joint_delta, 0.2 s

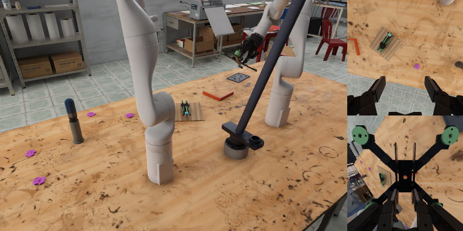R joints -51 36 -15 91 -21 80 26, 427 -467 963, -1 63 -78, -35 -73 -59, 32. L joints -11 12 -35 90 0 78 148, 419 180 1099, -1 -12 -99, -14 98 -12, 79. Camera -542 664 1433, 72 -47 -52, -55 -84 0

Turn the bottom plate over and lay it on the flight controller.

R530504500512438516403490 L455496512525405461484501
